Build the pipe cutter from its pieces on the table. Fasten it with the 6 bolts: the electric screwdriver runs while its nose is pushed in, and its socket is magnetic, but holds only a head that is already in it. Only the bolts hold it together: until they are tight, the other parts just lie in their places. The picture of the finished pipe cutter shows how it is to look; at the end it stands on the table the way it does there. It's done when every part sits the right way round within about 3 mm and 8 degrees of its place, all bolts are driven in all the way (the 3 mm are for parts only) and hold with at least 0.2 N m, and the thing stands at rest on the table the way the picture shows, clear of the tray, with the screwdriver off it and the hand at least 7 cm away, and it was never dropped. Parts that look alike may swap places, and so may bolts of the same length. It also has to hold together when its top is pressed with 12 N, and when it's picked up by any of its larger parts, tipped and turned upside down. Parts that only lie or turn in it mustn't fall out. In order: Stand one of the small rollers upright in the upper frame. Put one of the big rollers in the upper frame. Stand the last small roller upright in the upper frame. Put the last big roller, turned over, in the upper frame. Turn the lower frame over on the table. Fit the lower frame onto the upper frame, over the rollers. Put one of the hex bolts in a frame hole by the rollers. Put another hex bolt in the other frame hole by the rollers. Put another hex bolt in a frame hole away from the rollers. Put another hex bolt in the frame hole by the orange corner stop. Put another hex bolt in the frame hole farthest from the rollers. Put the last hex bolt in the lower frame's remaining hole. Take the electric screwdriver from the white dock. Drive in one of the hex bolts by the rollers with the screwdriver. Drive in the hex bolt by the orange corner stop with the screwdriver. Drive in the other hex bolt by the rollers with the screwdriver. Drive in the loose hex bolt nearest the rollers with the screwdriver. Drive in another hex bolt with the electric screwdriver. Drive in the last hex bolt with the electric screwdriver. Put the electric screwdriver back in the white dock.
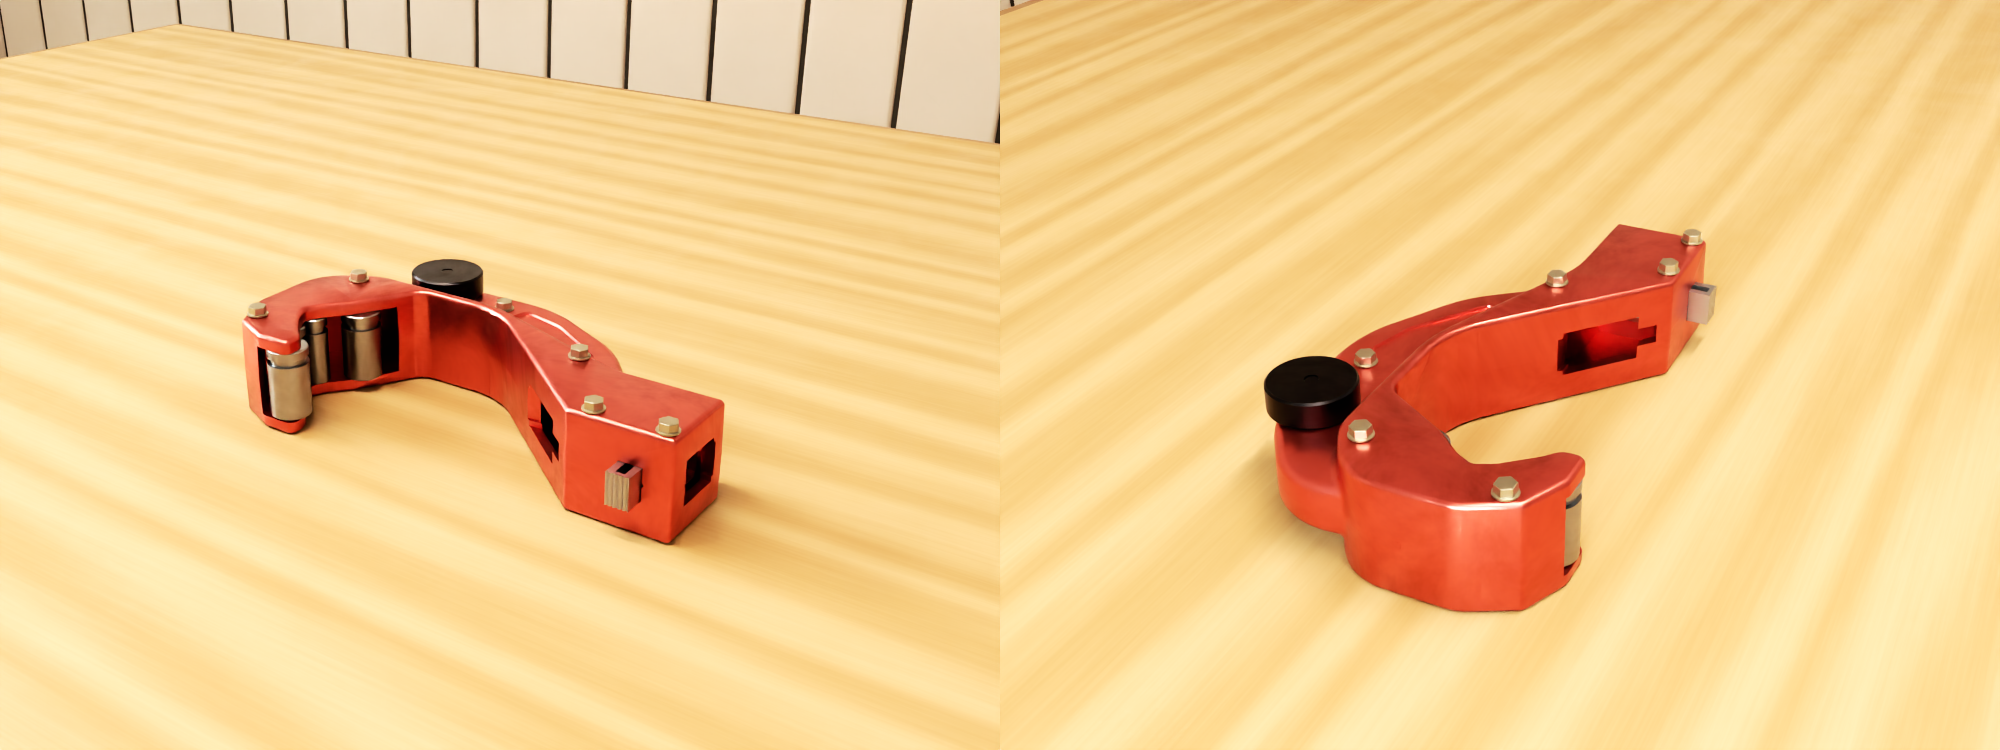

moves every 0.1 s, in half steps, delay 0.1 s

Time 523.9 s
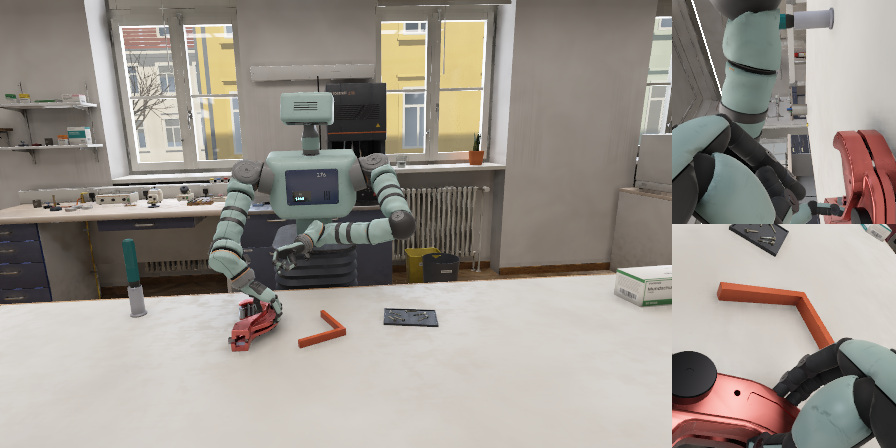C513 R450617498501597523591509460030t514519604i518562605m504562605e404588562 L455599536491561421592535517000t517463568i515459605m505463563e548568549

hold
hold
R500494500
R500496500
hold
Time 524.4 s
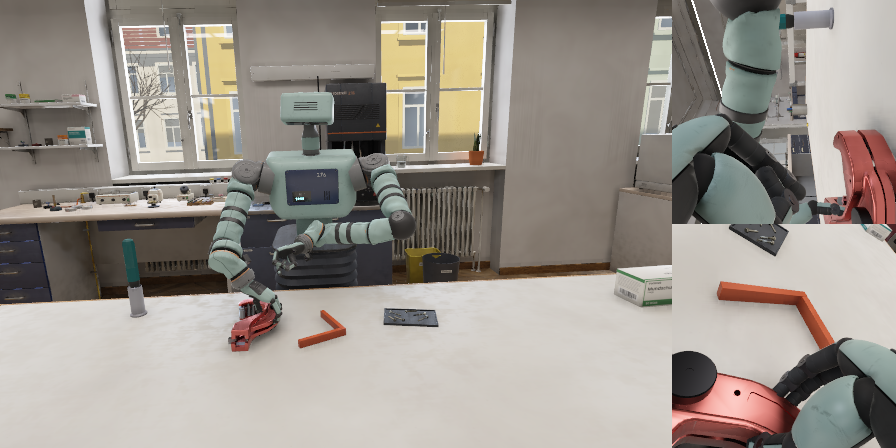C513 R450617498501597523591509460030t514519604i518562605m504562605e404588562 L455599536491561421592535517000t517463568i515459605m505463563e548568549

hold
R500494502500502500500
hold
hold
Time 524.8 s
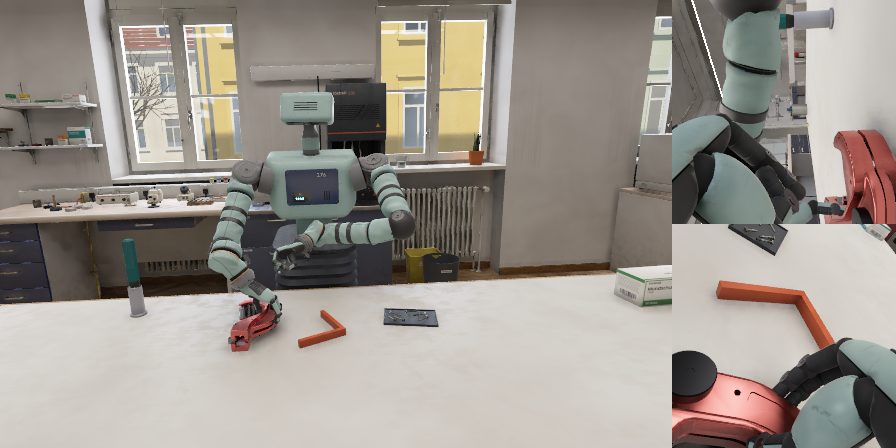C513 R449617498501597523591509460030t514519604i518562605m504562605e404588562 L455599536491561421592535517000t517463568i515459605m505463563e548568549

R500494502
hold
hold
R500494502
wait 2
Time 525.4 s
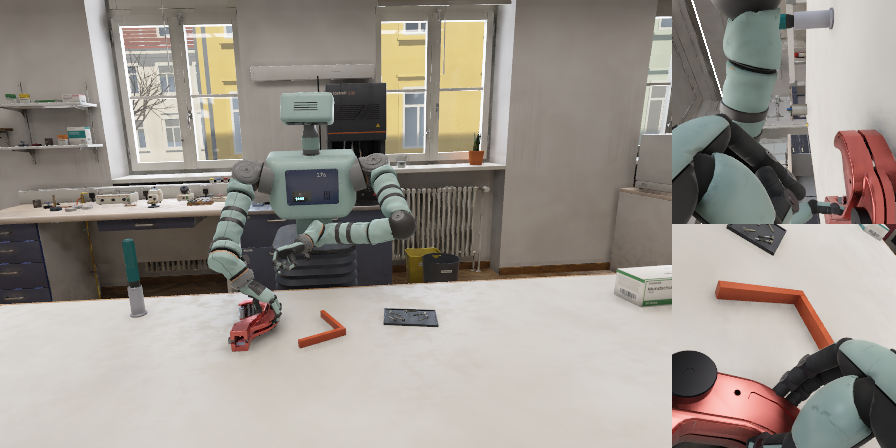C513 R449617498501597523591509459030t514519604i518562605m504562605e404588562 L455599536491561421592535517000t517463568i515459605m505463563e548568549

R500494502500502502500
hold
hold
hold
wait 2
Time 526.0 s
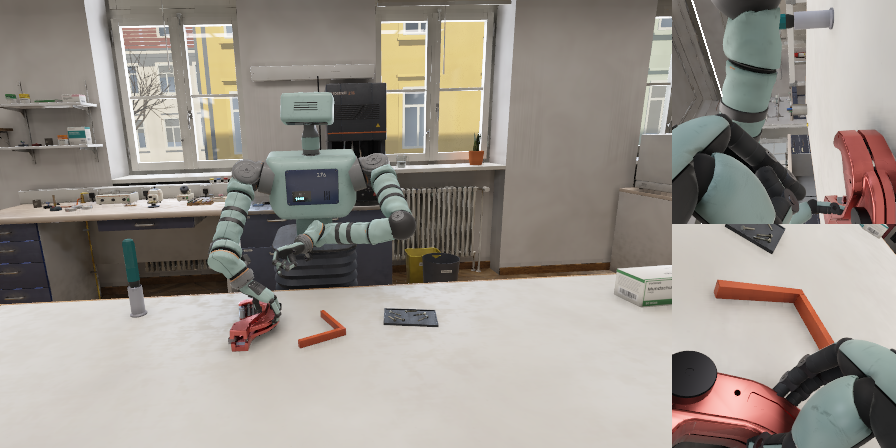C513 R449617498501597523591509459030t514519604i518562605m504562605e404588562 L455599536491561421592535517000t517463568i515459605m505463563e548568549

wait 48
Rt502521493
hold
hold
Rm499494499
hold
hold
hold
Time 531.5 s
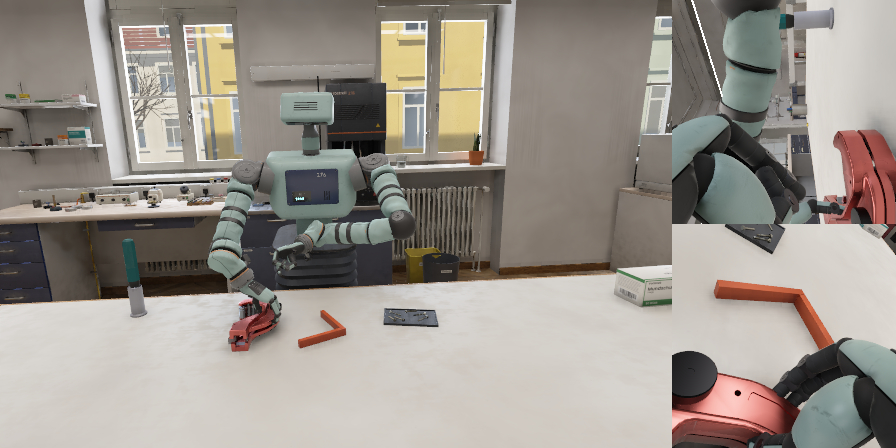C513 R449617498501597523591509459030t514519604i518562605m503562605e404588562 L455599536491561421592535517000t517463568i515459605m505463563e548568549

hold
Rt501520494m501490497
Rm501488496
Ri500500501m501487496
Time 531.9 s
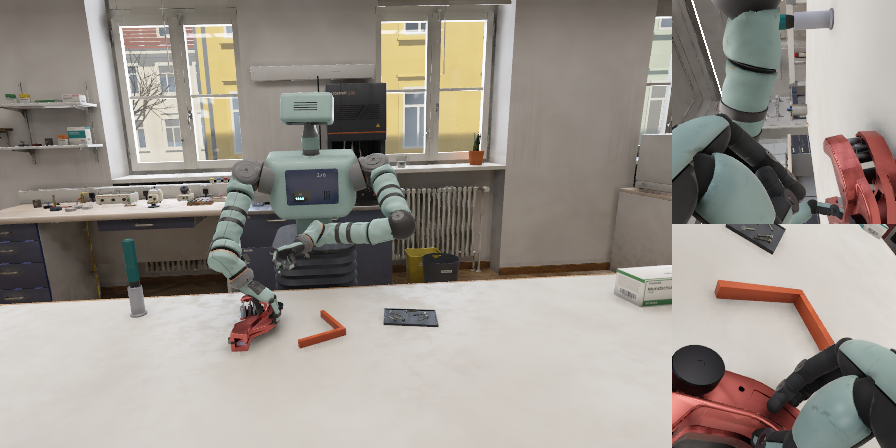C513 R449616498501597523591509459020t514524603i517548602m503566606e404588562 L454599537491561421592535517000t517463568i515459605m505463563e548568549

hold
hold
hold
hold
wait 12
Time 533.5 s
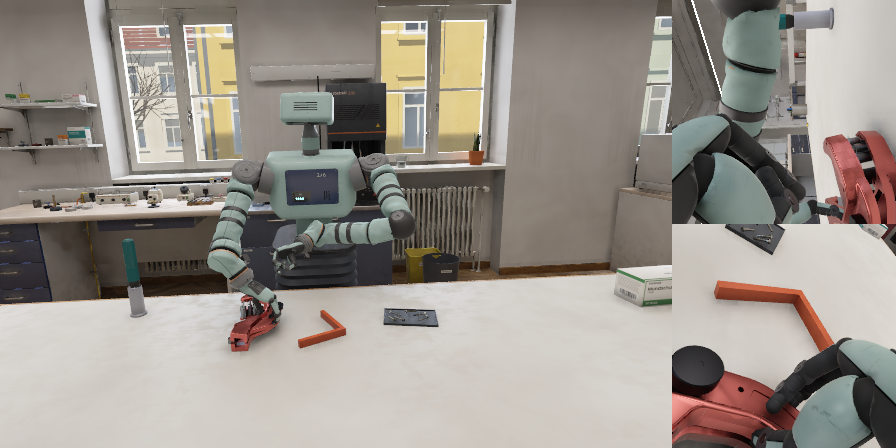C513 R449616498501597523591509459020t514524603i517547602m503565606e404588562 L455599537491561421592535517000t517463568i515459605m505463563e548568549

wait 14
R502498502
R504498502i500501501
Rt502518494
Rm501487496
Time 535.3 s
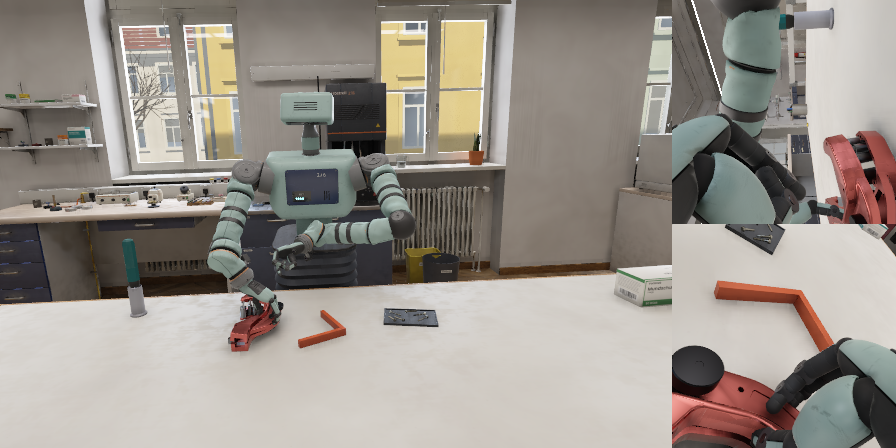C513 R449616498501597523591509459020t514524603i517547602m503565606e404588562 L455599537491561421592535517000t517463568i515459605m505463563e548568549

hold
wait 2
R504500502
Ri500502501
hold
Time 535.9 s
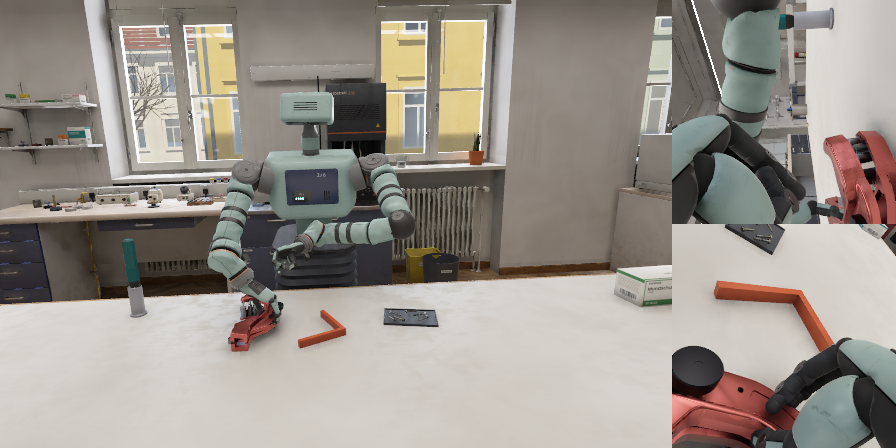C513 R449616498501597523591509459020t514523604i517547602m503565606e404588562 L454599537491561421592535517000t517463568i515459605m505463563e548568549

R504502502
hold
Ri500503501
hold
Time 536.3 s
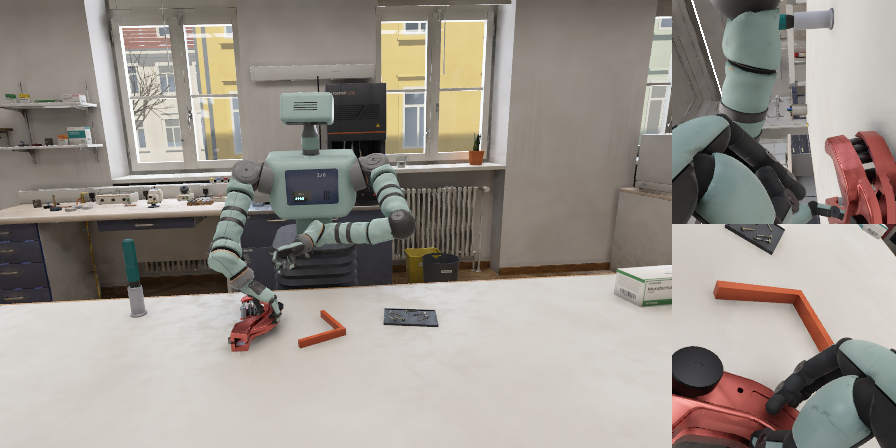C513 R449616498501597523591509459020t514523604i517547602m503565606e404588562 L454599537491561421592535517000t517463568i515459605m505463563e548568549

hold
R502504504
hold
hold
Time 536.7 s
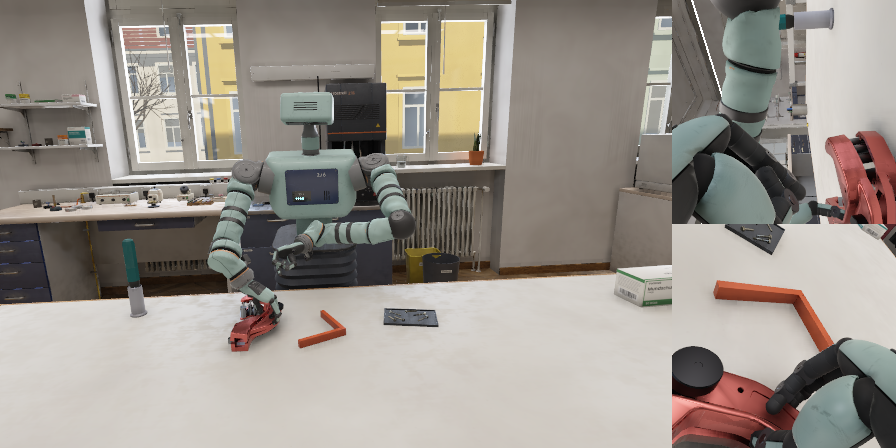C513 R449617498501597523591508458020t514523604i517547602m503565606e404588562 L454599537491561421592535517000t517463568i515459605m505463563e548568549

hold
hold
hold
hold
hold
Rt502519493
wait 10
Rt503520493
Ri500504501
hold
Ri500504502
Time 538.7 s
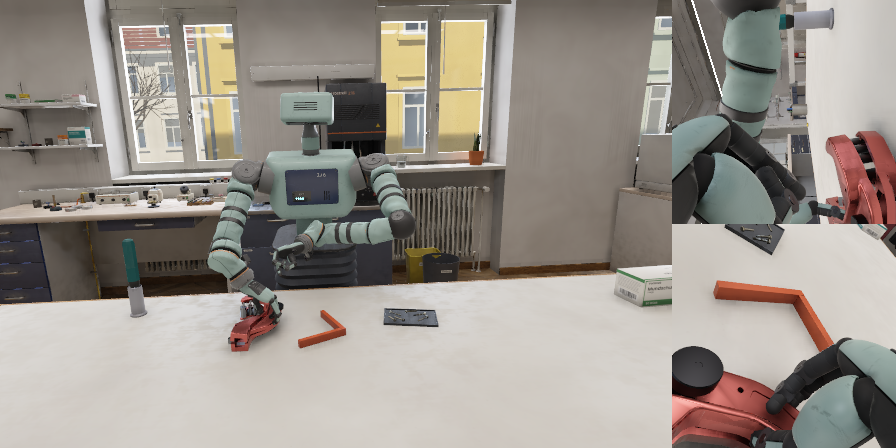C513 R449617498502597523591508458020t514523604i517547602m503565606e404588562 L455599537491561421592535517000t517463568i515459605m505463563e548568549

hold
hold
hold
hold
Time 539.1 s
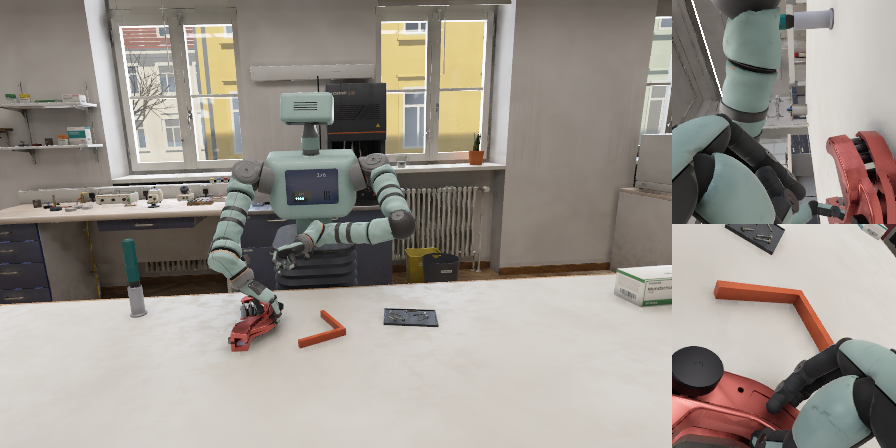C513 R449617498502597523591508459020t514523604i517547602m503565606e404588562 L455599537491561421592535517000t517463568i515459605m505463563e548568549

hold
hold
hold
hold
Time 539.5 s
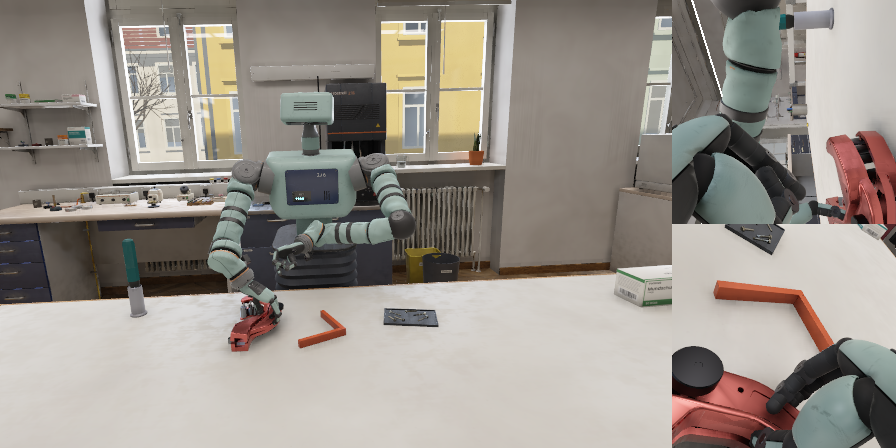C513 R449617498502597523591508459020t514523604i517547602m503565606e404588562 L455599537491561421592535517000t517463568i515459605m505463563e548568549

hold
hold
hold
hold
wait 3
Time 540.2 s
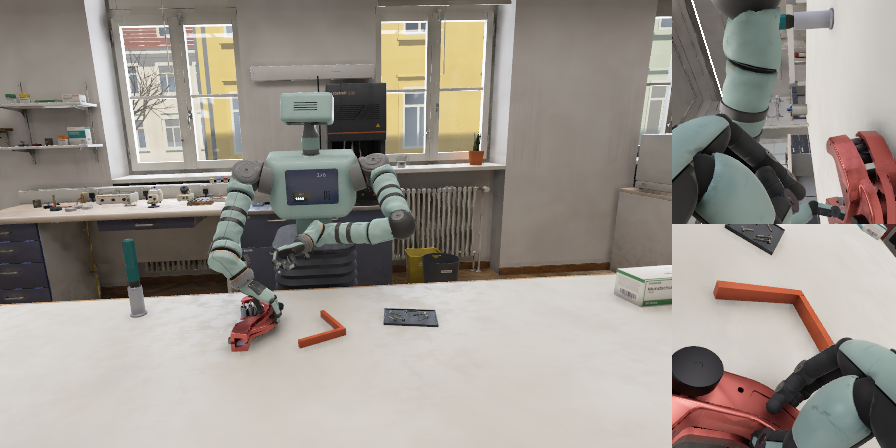C513 R449617498502597523591508458020t514523604i517547602m503565606e404588562 L455599537491561421592535517000t517463568i515459605m505463563e548568549

hold
hold
Ri500505502
hold
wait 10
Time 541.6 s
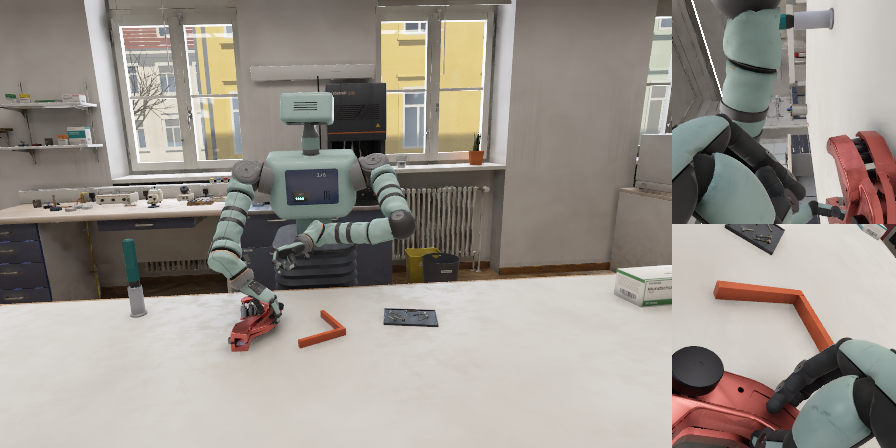C513 R449617498502597523591508459020t514523604i517547602m503565606e404588562 L455599537491561421592535517000t517463568i515459605m505463563e548568549

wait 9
Ri500506503
hold
hold
hold
Rm500487496
hold
hold
hold
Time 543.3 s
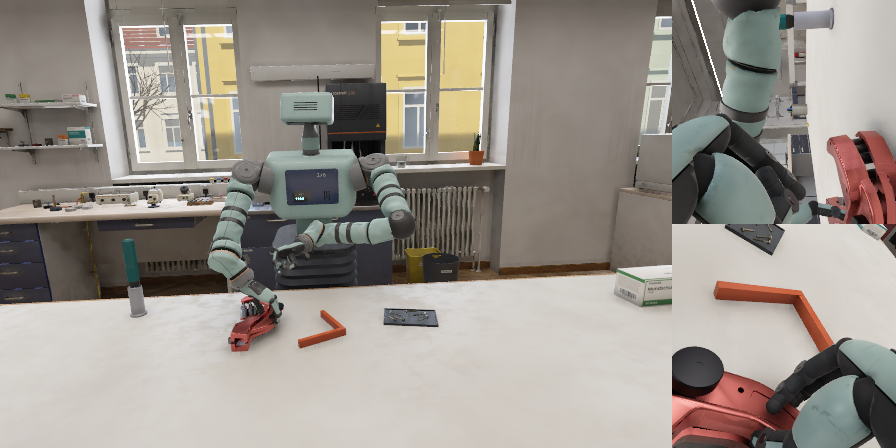C513 R449617498502597523591508459020t514523604i517547602m502565606e404588562 L455599537491561421592535517000t517463568i515459605m505463563e548568549

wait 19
Rt503521493
hold
hold
hold
hold
hold
hold
hold
hold
hold
hold
hold
hold
hold
hold
Rt503521492
hold
hold
hold
hold
hold
hold
hold
hold
hold
hold
hold
hold
hold
hold
Rt502516495i501508503m501489497
R502502504t502512496i501509503m501491497
R502500504t501509498i501510503m501492498
Rt501507498
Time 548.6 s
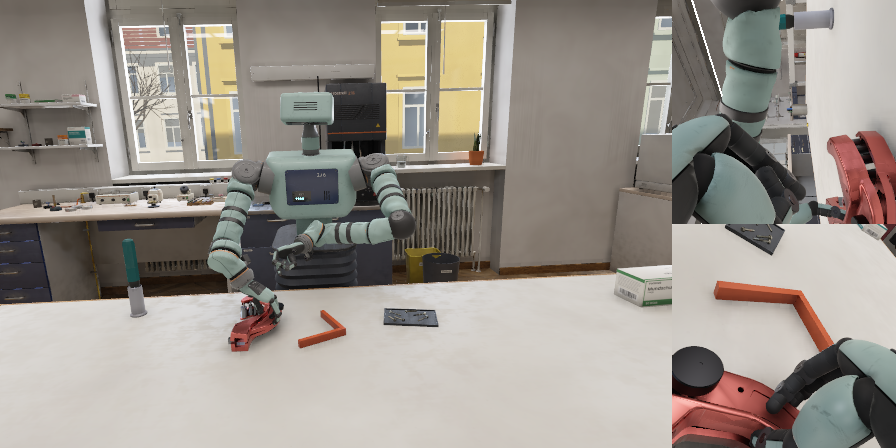C513 R449617498502597523591508459021t514523604i517547602m503566606e404588562 L454599537491561421592535517000t517463568i515459605m505463563e548568549

R504498503t500505499i500511503m500493498
Rt500505499
R502496504t500504499
Rt500504499
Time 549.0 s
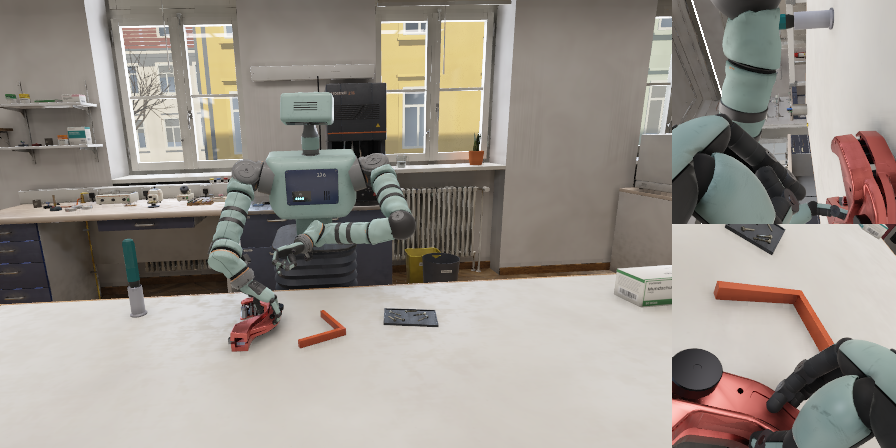C513 R449616498501597523591509459024t514522604i517550603m502566606e404588562 L454599537491561421592535517000t517463568i515459605m505463563e548568549

R500496504t499503499i500504501m501494499
hold
R500494502
hold
